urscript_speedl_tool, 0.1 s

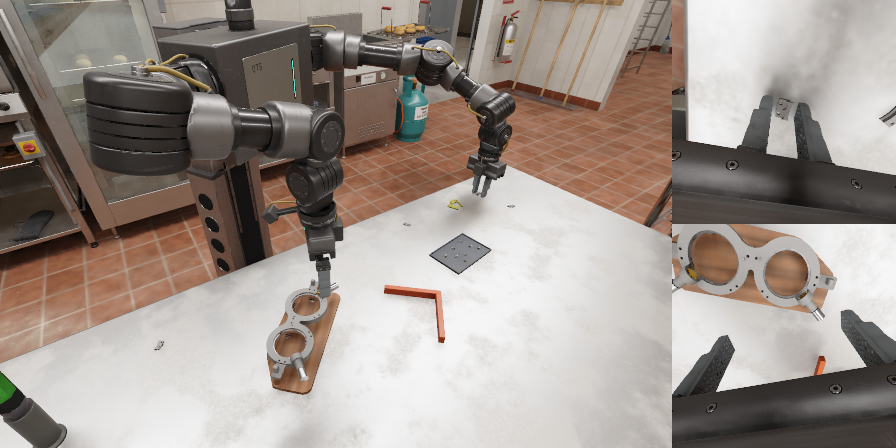R -39 491 518, 0 100 0, -17 0 99, 110. L 478 630 1035, 0 100 0, 59 0 -81, 23. Base. Camera 642, -1 59 81, 100 2 0

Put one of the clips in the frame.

speedl(in_tool([0.000, 0.000, 0.000, 0.00, 0.00, 0.00]), a=5) # right
rq_move(0) # right
speedl(in_tool([0.000, 0.000, 0.000, 0.00, 0.00, 0.00]), a=5) # left
rq_move(207) # left
set_base([0.000, 0.000, 0.00])
